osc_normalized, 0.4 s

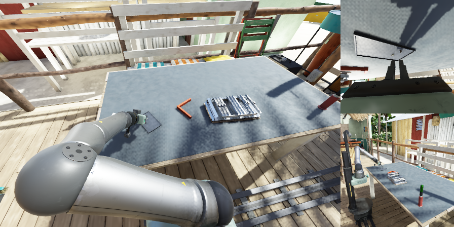R 536 195 45, 64 -32 -69, 46 89 1, 10. Base. Camera 10 134 629, 66 -14 -74, -20 -98 0

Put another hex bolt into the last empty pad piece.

[-0.005, 0.079, -0.086, -0.034, -0.078, -0.002, 0.81, 0.000, 0.000, 0.000]
